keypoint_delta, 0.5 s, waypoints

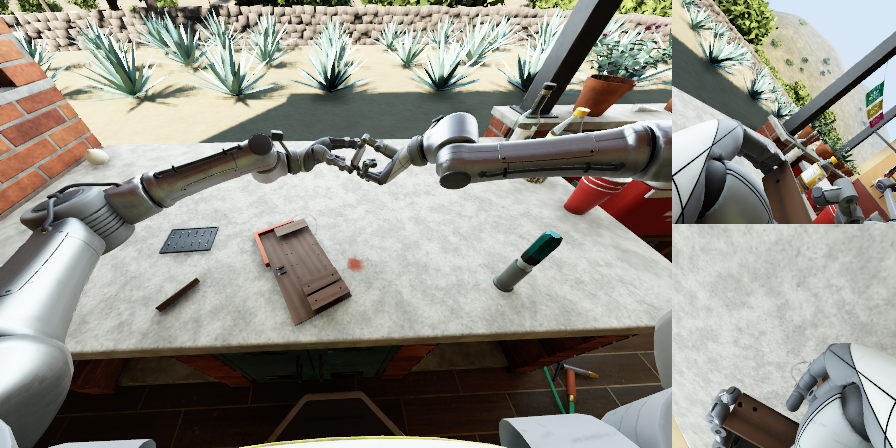R 55 300 535, -89 -5 45, -5 100 2, 30, tips 14 19 122, 16 83 124, 7 47 80, -11 44 71. L 49 299 536, 95 5 -31, -31 0 -95, 99, tips 9 7 134, 26 -110 136, 7 -108 136, -11 -46 60. Base. Camera 545, 0 72 69, 100 0 0

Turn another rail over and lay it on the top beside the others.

R500500500t500500500i500500500m500500500r500500499 L500500500505500514496500486t497486502i499505501m500508500r500500500 B500500500
